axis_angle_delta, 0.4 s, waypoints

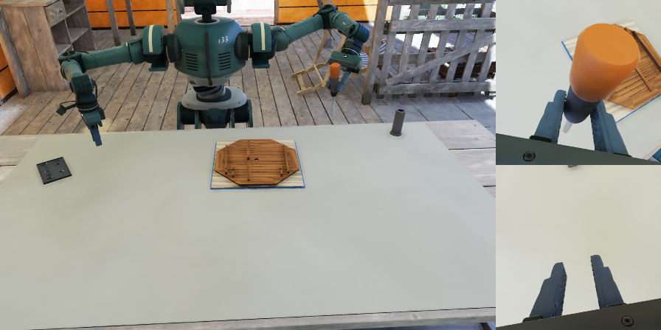R 399 -402 120, 0 0 -100, -87 -49 0, 30. L 336 456 269, 48 -45 -75, -65 -76 3, 29. Base. Camera 1610 95 793, -83 3 -55, 5 100 -1

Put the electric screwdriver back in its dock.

right position: 0.0 0.0 0.0
left position: -5.1 15.7 -0.6; rotation: -0.05 -0.20 0.98 19.3; gripper: 0.0
